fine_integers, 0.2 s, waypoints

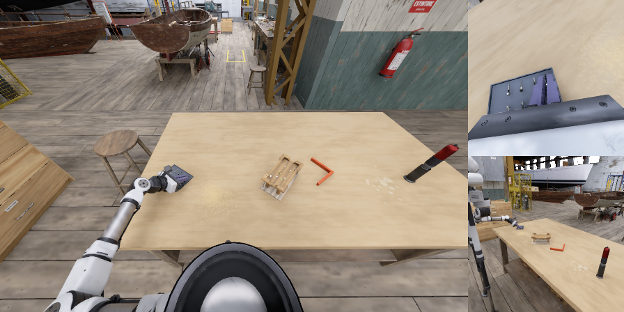R 721 250 21, 63 -51 -58, -63 -78 0, 6. Base. Head 0 46. Camera 250 0 670, 69 0 -72, 0 -100 0
72132,25046,2064,24064,-8502,12351,562,0,0,0,-11,8041

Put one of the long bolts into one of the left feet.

72236,24840,2973,24148,-8510,12261,0,1,4,1,-17,8049
